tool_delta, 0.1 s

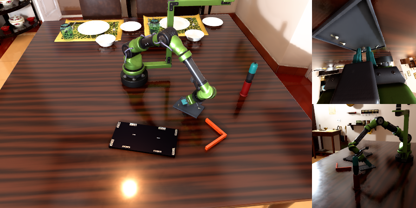R 161 841 878, -36 77 53, -83 0 -56, 17. Camera 865, 0 70 71, 100 0 0

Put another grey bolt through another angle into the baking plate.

R501500502500500500496
